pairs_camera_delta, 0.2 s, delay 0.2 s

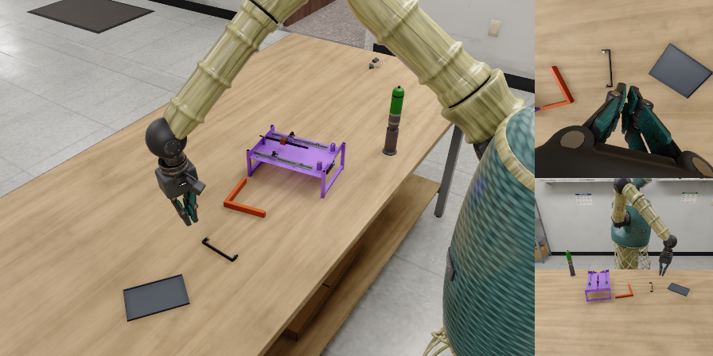R -194 86 1189, 8 74 67, -84 42 -36, 6. Base. Camera 946, -3 -79 -61

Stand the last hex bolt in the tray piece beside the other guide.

position x=+59 y=-66 z=+29 rotation rx=+3.4 ry=+14.3 rz=+22.6 grip=-1 | base forward=+0 left=+0 turn_left=+0.0
